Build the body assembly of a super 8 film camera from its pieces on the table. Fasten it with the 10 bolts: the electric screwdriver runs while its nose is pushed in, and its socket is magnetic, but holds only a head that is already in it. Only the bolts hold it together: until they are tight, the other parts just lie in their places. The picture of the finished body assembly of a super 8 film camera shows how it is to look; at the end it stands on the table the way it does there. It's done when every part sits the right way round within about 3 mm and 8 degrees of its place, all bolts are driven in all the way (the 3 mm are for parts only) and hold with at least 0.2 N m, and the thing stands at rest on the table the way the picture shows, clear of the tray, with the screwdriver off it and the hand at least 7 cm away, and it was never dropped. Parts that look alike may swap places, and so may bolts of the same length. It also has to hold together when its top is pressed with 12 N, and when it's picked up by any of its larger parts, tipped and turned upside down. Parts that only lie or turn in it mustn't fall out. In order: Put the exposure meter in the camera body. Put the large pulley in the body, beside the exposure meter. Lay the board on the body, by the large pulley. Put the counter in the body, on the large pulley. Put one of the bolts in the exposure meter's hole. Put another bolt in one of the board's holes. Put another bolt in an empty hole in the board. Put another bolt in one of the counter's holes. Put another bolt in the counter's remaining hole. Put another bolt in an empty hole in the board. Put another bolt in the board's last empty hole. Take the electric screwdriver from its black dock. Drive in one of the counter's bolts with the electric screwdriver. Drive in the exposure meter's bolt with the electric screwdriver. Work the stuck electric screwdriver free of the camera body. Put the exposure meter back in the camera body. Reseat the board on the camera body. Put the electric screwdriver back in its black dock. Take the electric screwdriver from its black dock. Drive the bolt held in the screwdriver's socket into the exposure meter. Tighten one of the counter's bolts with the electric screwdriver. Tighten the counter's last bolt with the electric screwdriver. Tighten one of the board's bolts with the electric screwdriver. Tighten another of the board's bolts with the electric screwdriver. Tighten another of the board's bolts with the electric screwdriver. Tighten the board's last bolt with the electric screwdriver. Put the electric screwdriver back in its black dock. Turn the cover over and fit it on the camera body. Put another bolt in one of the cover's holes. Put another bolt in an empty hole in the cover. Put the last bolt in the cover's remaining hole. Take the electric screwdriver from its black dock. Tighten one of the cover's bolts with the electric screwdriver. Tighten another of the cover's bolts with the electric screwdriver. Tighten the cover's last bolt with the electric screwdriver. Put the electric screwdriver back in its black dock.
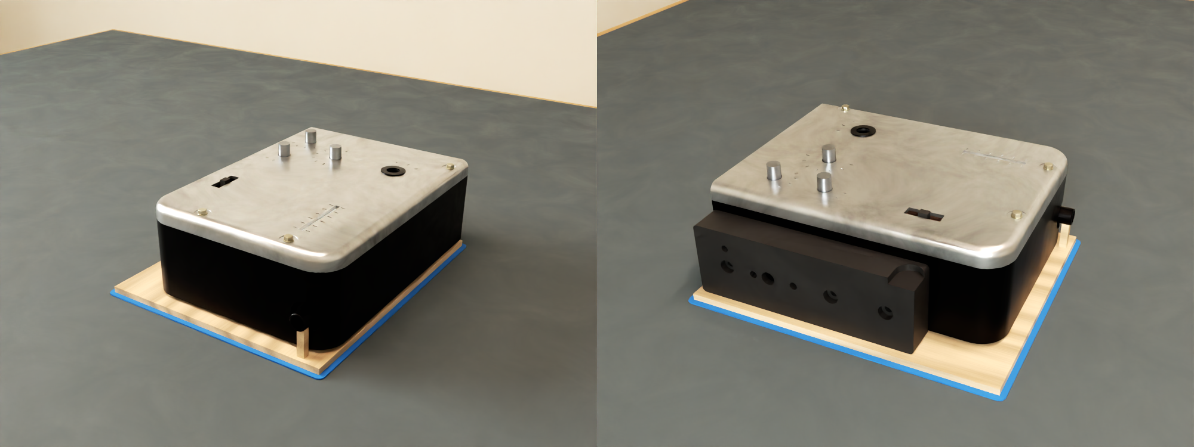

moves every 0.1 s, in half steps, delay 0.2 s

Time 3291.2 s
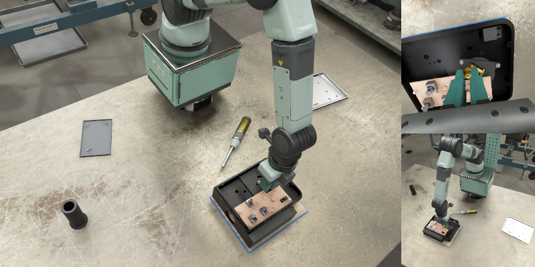C553 R561689346500600500584500555013e538562384

R500478500
R500470500
R500464500
R500468500
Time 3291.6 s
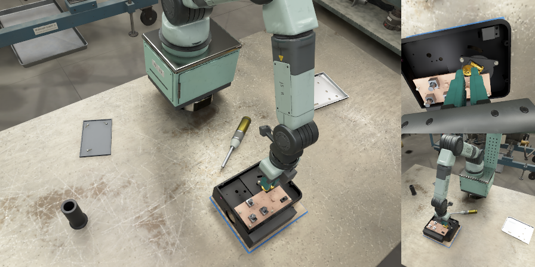C553 R561685346500600500584500555013e537560385

R500478500
R500488500
R500494500
hold
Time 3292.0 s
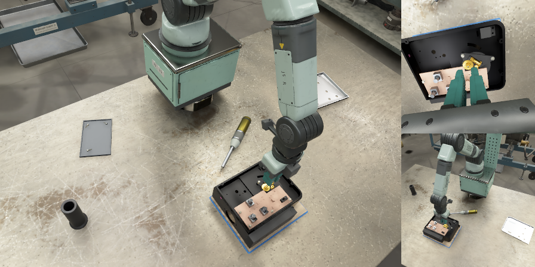C553 R561679346500600500584500555013e536555388

hold
hold
hold
hold
hold
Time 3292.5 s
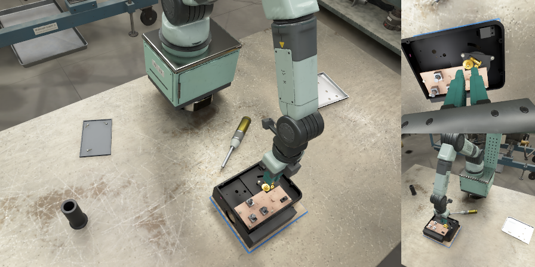C553 R561679346500600500584500555013e536555388

hold
hold
hold
hold
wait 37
